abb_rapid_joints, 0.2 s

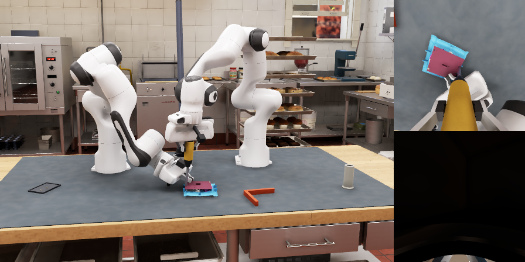R joints -20 44 48 146 157 46 -31, 387 -17 41, 45 78 -43, -86 50 0, 0. L joints 35 12 9 124 3 44 60, 457 -30 195, -6 -4 -100, 32 -95 2, 37. Camera 2123 -259 612, -97 15 -20, 15 99 0
T_ROB_R: MoveAbsJ [-20.1,43.7,48.3,145.8,156.7,46.1,-30.9], vmax, fine, tool0;
T_ROB_R: g_MoveTo 0.0;
T_ROB_L: MoveAbsJ [35.0,12.5,8.7,124.2,3.3,44.5,59.9], vmax, fine, tool0;
T_ROB_L: g_MoveTo 36.6;

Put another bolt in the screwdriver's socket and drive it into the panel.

T_ROB_L: MoveAbsJ [35.8,12.6,8.0,124.2,2.8,44.5,65.9], vmax, fine, tool0;
T_ROB_L: g_MoveTo 26.7;
